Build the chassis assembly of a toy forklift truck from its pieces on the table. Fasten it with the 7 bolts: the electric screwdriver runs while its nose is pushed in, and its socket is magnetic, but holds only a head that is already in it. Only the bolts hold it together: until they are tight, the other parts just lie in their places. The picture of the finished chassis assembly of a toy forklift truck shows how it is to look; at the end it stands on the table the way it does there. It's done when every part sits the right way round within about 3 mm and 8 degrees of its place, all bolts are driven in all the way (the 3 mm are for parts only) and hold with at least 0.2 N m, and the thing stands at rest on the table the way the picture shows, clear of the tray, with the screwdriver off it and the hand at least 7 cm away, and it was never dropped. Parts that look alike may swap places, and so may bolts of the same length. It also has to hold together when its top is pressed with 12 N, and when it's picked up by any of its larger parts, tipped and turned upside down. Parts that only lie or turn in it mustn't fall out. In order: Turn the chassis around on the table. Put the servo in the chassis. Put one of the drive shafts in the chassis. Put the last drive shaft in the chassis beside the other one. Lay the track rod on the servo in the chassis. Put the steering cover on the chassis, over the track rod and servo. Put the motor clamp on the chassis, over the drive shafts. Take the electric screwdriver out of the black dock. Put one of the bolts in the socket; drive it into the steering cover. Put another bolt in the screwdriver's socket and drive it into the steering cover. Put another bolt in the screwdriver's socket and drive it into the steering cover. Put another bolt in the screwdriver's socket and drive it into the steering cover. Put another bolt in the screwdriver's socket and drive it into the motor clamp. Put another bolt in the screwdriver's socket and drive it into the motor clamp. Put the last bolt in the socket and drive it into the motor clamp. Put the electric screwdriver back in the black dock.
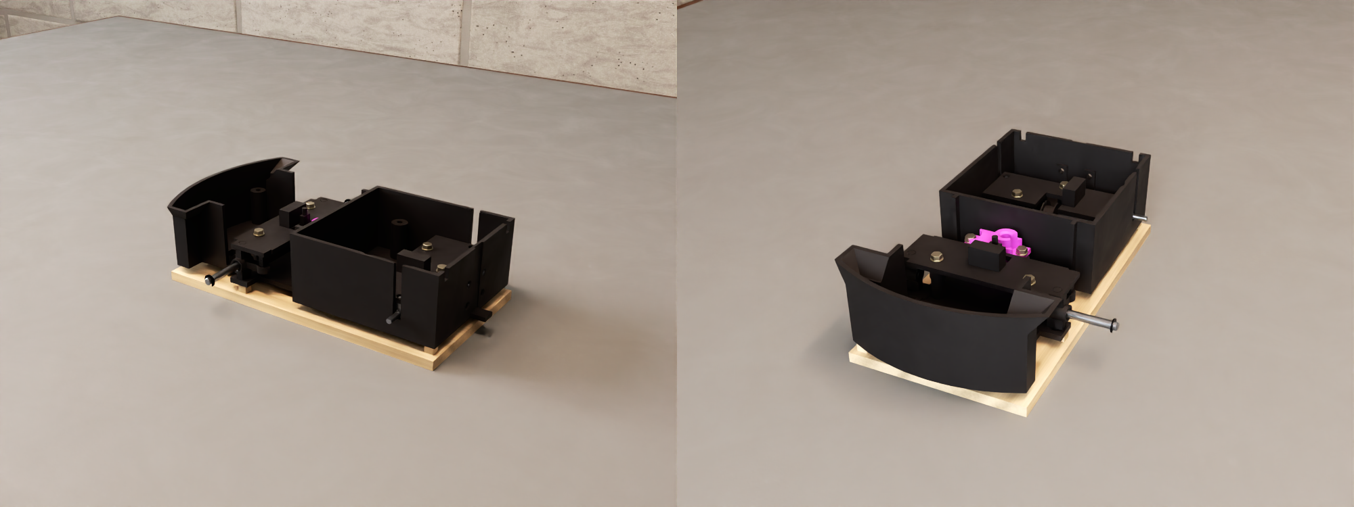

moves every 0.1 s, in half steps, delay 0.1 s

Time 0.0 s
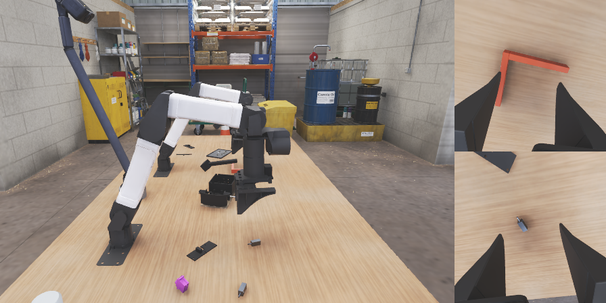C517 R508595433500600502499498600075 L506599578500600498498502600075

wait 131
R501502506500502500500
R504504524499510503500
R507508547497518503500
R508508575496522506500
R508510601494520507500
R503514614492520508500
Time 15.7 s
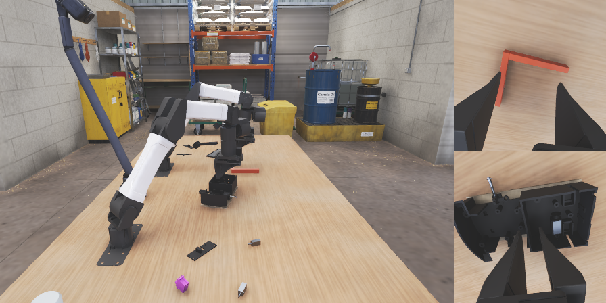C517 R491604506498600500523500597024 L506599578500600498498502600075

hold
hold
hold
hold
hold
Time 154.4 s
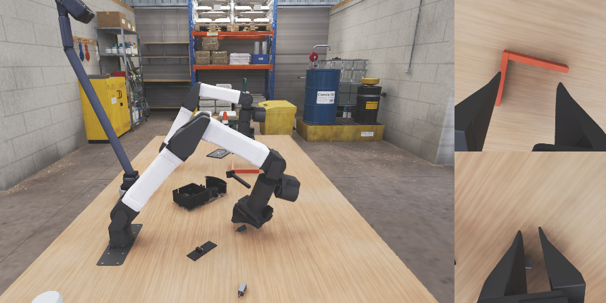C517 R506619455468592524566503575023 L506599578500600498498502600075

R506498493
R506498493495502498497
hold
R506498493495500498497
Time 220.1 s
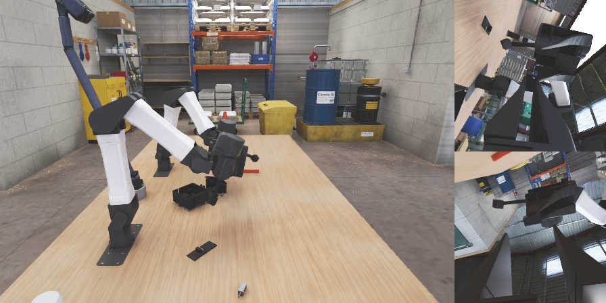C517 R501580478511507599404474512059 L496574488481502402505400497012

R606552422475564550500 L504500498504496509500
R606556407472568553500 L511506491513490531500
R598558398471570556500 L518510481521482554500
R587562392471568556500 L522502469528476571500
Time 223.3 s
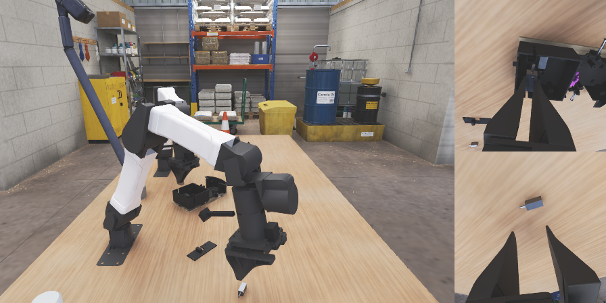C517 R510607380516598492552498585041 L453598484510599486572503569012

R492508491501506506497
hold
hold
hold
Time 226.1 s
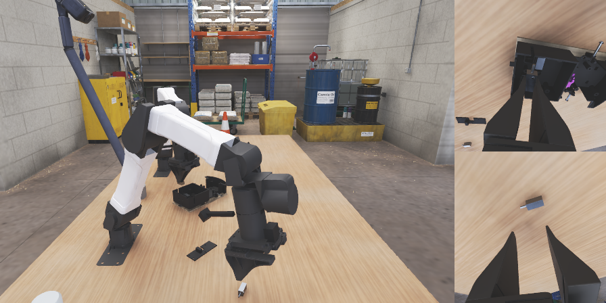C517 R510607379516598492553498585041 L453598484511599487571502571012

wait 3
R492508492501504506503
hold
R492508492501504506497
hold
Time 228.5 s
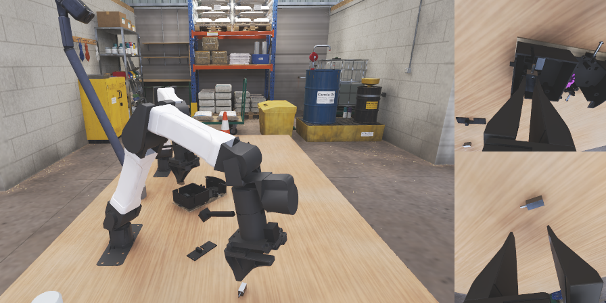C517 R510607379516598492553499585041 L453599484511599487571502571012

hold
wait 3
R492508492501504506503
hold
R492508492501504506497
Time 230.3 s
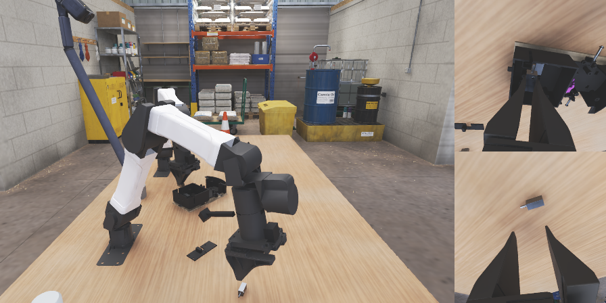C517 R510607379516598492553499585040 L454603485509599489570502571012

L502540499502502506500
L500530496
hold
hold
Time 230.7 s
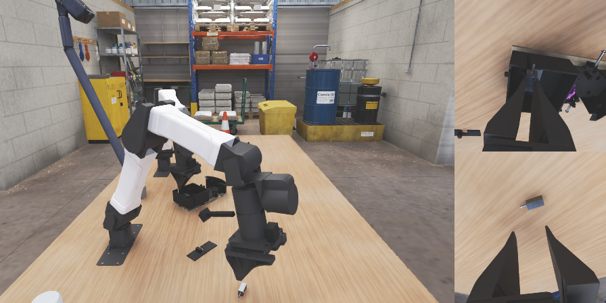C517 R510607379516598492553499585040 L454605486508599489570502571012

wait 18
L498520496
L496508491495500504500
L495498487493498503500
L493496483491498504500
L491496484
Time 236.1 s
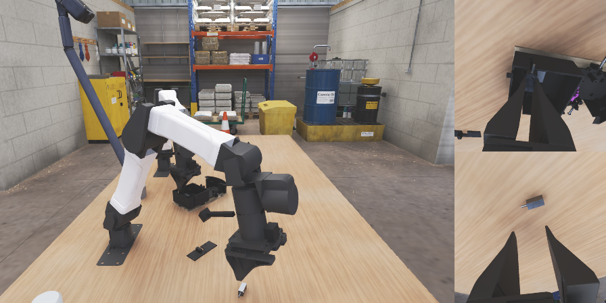C517 R510607379516598492553499585040 L453607485507599490570503572012

L504516494502500499500
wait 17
L504512494
L503506492493500494500
L500502489489498489500
L499502492487498490500
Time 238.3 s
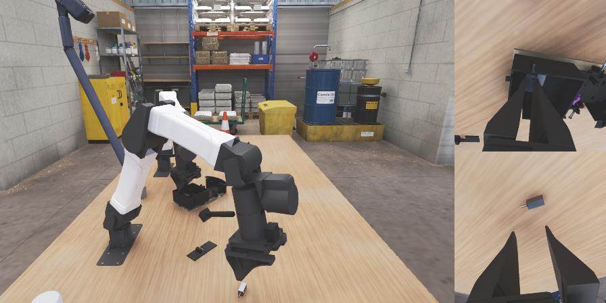C517 R510607379516598492553499585040 L453608485507599490570502572012

L499496494
hold
hold
L501478493
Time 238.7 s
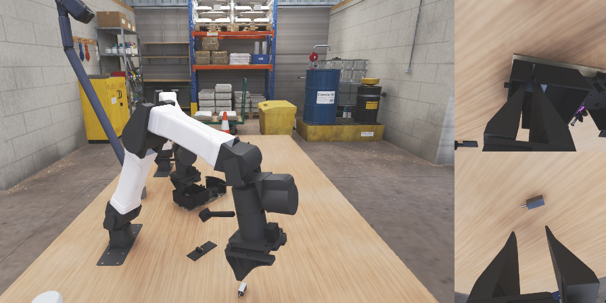C517 R510607379516598492553499585040 L453611485508599489570502572012

L501480493
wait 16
L499490498497500497500
L494504507504500505500
L491508510507502506500
L489506511508502508500
L489510511508502509500
L489514509510502509500
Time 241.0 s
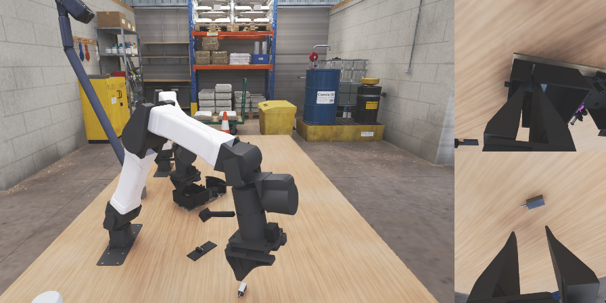C517 R510607379516598492553499585040 L452611485507599489570503572012

L488520507
L488524507
L490522502508500508500
L490520496503500507500
L486518493502500510500
L482518494503500512500
L481516495502500514500
L477516497
L477516497503500516500
hold
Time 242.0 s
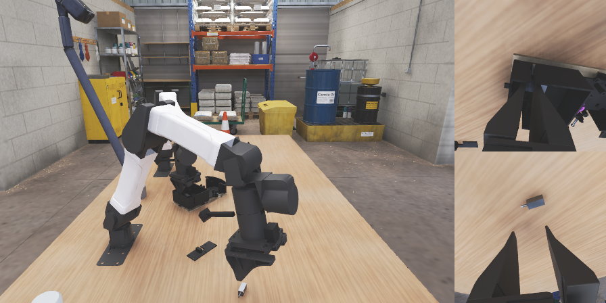C517 R510607379516598492553499585040 L452612485506599489570503572012

R491508495501504506500 L477516508508500514500
L483518520515500511500
L488516529518502507500
L495518535521502504500
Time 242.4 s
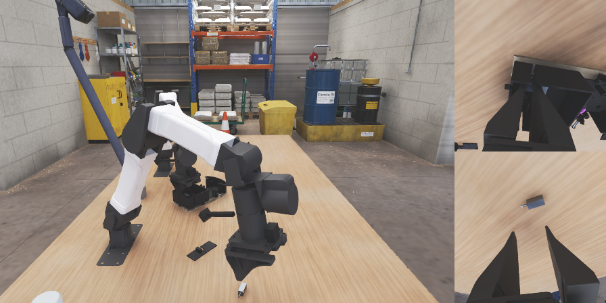C517 R510607379516598492553499585040 L452613485505599490570504571012

L498518536522502501500
hold
L489518526518502506500
L483518516512500512500
L479518511510500513500
hold
L481518517512500512500
L485518521515500511500
L486518523
L486518523
L486518523515502509500
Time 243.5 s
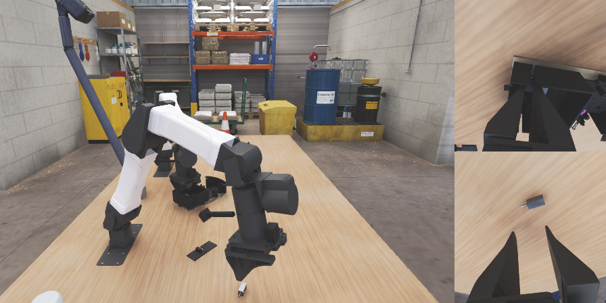C517 R510607379516598492553499585040 L452613485505599491570503572012

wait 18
L485518521515502509514
L492508512509500505505
L501498502500500500500
L505496491496500500500
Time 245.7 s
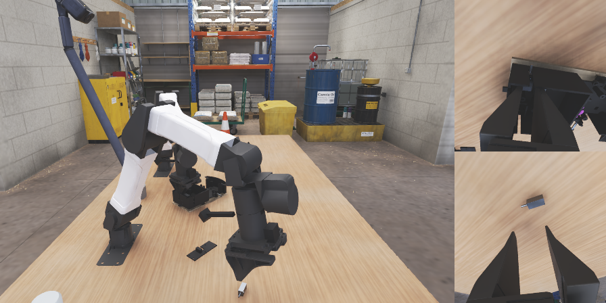C517 R510607379516598492553499585040 L452613486505600493570502572017

R492508497 L505496491
L503496492496502500500
hold
hold
hold
hold
L501496493
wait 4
L496486495496502502500
L486462502497502503500
L481440502495502504500
L483422496490502502500
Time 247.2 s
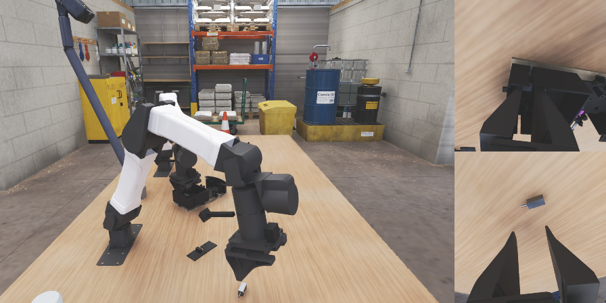C517 R510607379516598492553499585040 L452613486505600492570502572017

L487414490487502501500
L487424490
L488438492
hold
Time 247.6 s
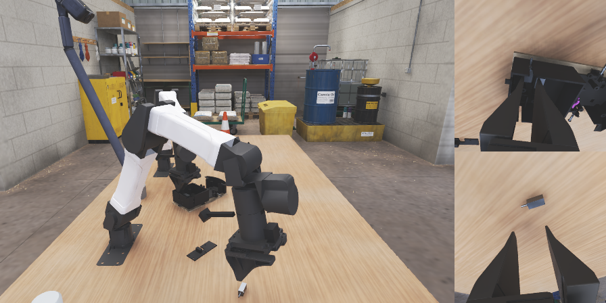C517 R510607379516598492553499585040 L452607485505599490570503571017

hold
hold
hold
hold
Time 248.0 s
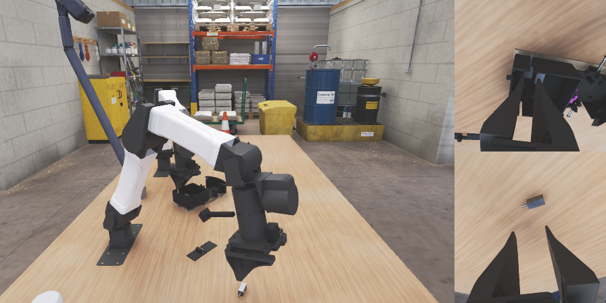C517 R510607379516598492553499585040 L452605486505599490570503571017

hold
hold
hold
hold
hold
hold
hold
hold
hold
hold
hold
hold
hold
hold
hold
hold
hold
hold
hold
hold
hold
hold
hold
hold
hold
hold
hold
hold
hold
hold
hold
hold
hold
R492508497
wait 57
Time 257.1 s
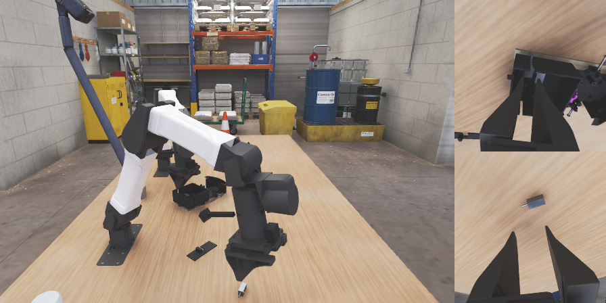C517 R510607379516598492553499585040 L452605485505599490570504571017

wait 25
R493508499501504506500 L490474498
R488514507506520508500 L505476513494500502500
R484522518511542511503 L525478533497500503500
R480526526516562513500 L552472552497494503500
R479528528520578516497 L578464571496488502500
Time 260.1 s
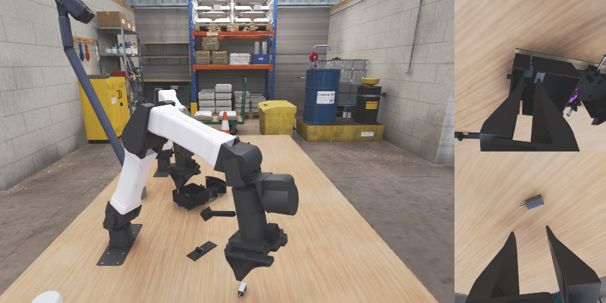C517 R511607379515598492559497581043 L453605486505599490570504572017

R478532529522588517500 L596456583494482501500
R479534526525596518497 L598452593493480499500
R480536526525600518500 L594452593490480496500
R485534526525602518497 L588456591489480494508
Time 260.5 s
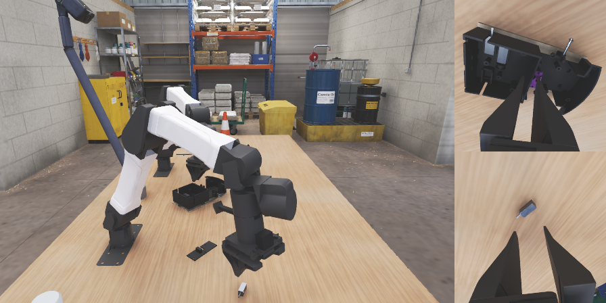C517 R510608382511599494583494555035 L469601497508599489560504580017

R487534525523602518500 L582460596487480495500
R490534524521602519497 L578464602489480494515
R492534521522600521500 L570466609488478492500
R491536515520600522497 L567466613488478492500
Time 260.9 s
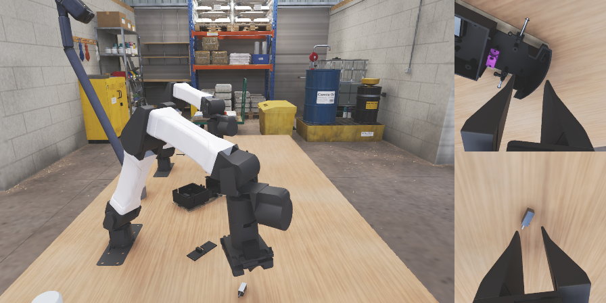C517 R510609384506600498599494516029 L483597513512599488549504587040

R489536509519596520500 L560466616487478490500
R487536505518588521497 L554468618488478488500
R485532506517574519500 L545472622490478487500
R488530507513556516500 L538476625490478487500
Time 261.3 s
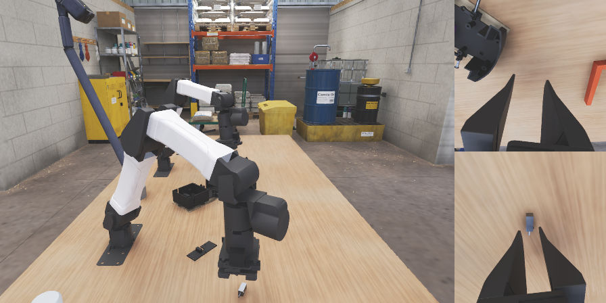C517 R510612384501600501597499476023 L492594532516598489535505594040

R487526510513540514500 L533478625492478486500
L531480628492478486500
L522482628494478485500
L511482628496476484500
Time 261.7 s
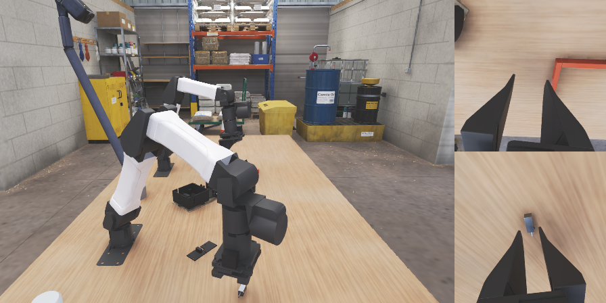C517 R511612384499600502592502460023 L497593553521597491520505598040

L497484627497476484500
L488486625497476484500
L478490622499474483500
L468494620500472485500
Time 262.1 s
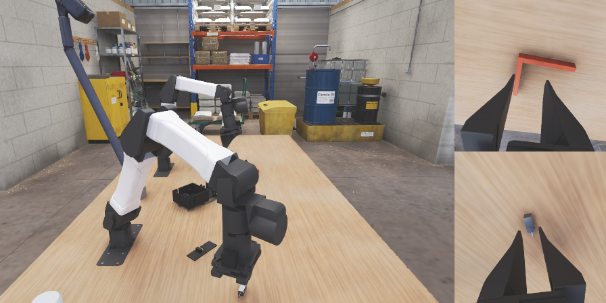C517 R511612383499600503591502458023 L496591577527596497501503600040

L465498602499476487500
L468500579499480487500
L480500545
L492498521498496490500
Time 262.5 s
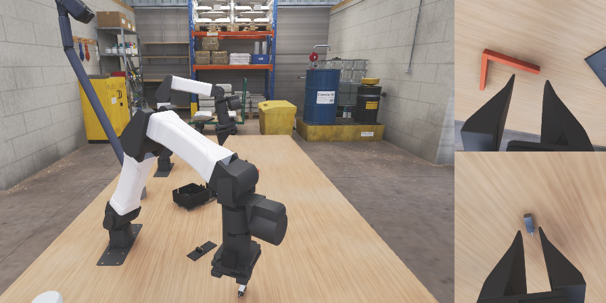C517 R511612383499600503591502458023 L491592591529596502487502599040

L502496504
hold
hold
hold
hold
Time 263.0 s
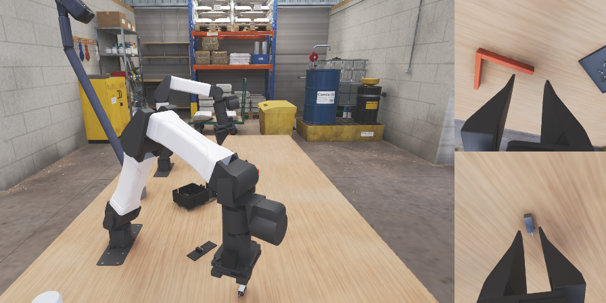C517 R511612384499600503591502458023 L490592592530595502485502599040

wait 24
R485522511
R492528501504502505500
R501536491498498501500
R499550487496496500500
R496562486496496502500
R492566486497496503500
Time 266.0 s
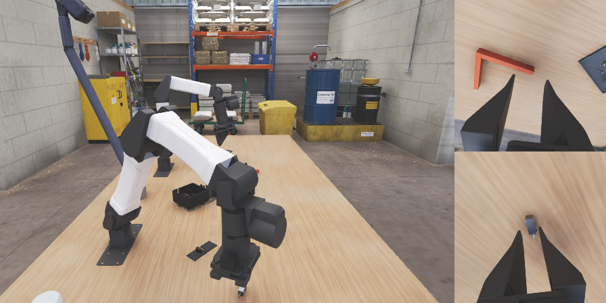C517 R510614383499600502591502459023 L490592592530595502485502599040

R489562489498498505500
R489554489
R489544489
hold
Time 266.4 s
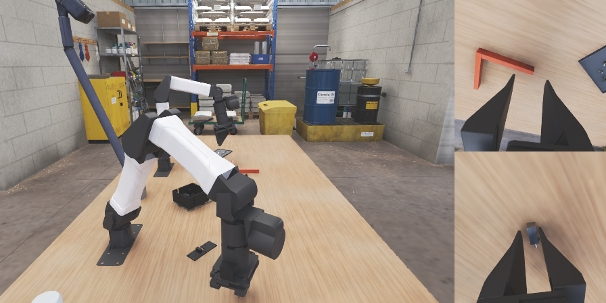C517 R510620384498600503591503459023 L490592592530595502485502599040

hold
hold
R490524487498498505500
hold
R489524489
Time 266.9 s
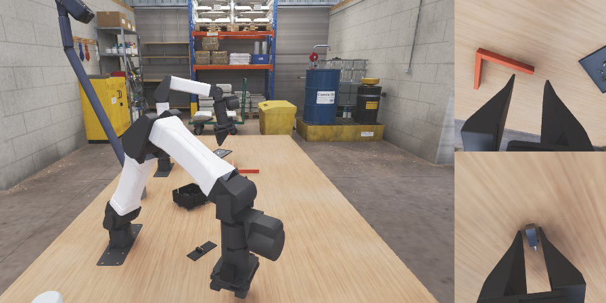C517 R510621383499600502591502459023 L490592592530595502485502599040

hold
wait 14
R490522491498500505497
R494510492499500503500
R498498494500500500497
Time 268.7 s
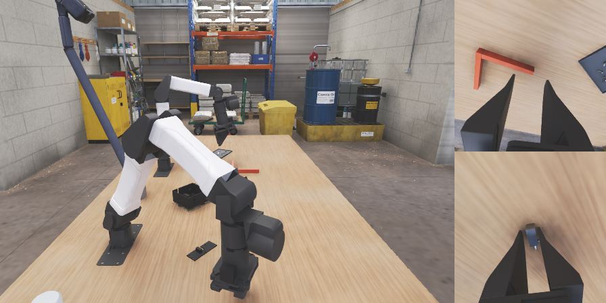C517 R510621383499600502591502459020 L490592592530595502485502599040

R498494496
R498494496499500498497
hold
R498496494497500499497
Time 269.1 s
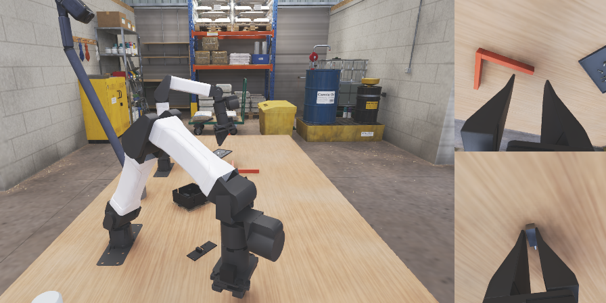C517 R510621384499600502591502459014 L490592592530595502485502599040

hold
R498496494498500501497
hold
hold
R498496496500500500500
R499496498
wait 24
R497486499500498500500
R495466504499494498500
R497448514499486498500
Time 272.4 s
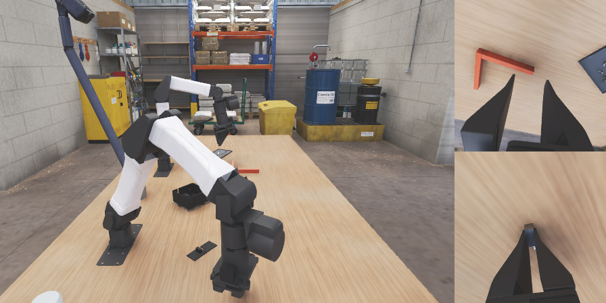C517 R510621384499600502591502459010 L490592592530595502485502599040

R504432531500476496500
R515422555499462494500
R525416585498448490500
R531422613500436489500
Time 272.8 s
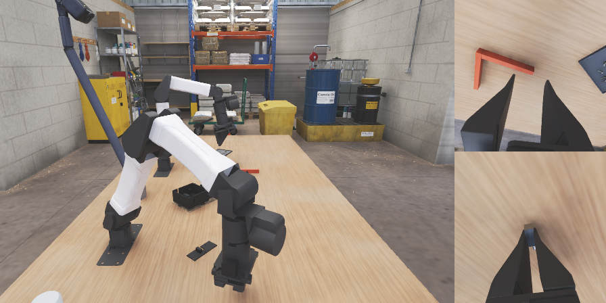C517 R510617387498600503594503467010 L490592592530595502485502599040

R530432626501430491500
R518446629503428492500
R503462631505426496500
R491470632506424498500
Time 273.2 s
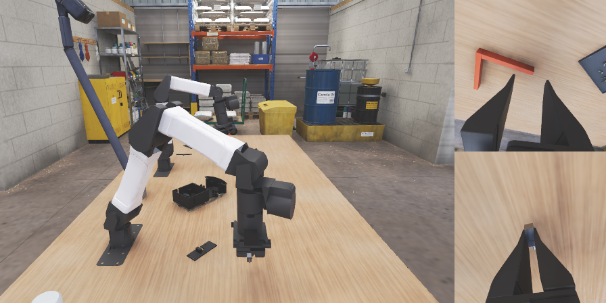C517 R515612407499600502600501502010 L490592592530595502485502599040

R485472633506424498500
R480478632505422496500
R481482630503422492500
R480488628503420488500
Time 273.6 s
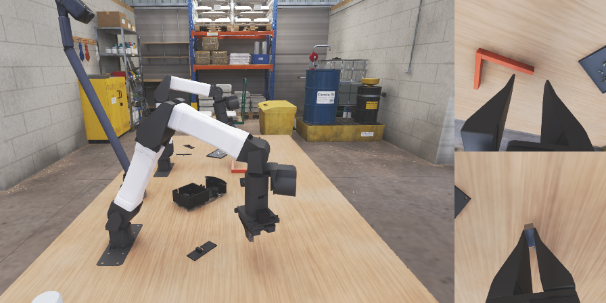C517 R515611423498600502594501533010 L490592592530595502485502599040

R479492624503420488500
R480498622505422485500
R479506620505424485500
R475522610504430490500
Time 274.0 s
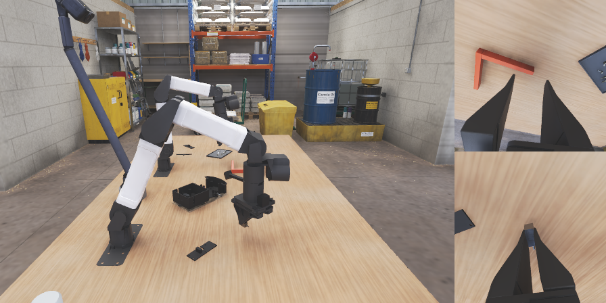C517 R511612442498600502576500565010 L490592592530595502485502599040

R466544595506438498500
R467554571505452502500
R475554543
R486550523503482503500
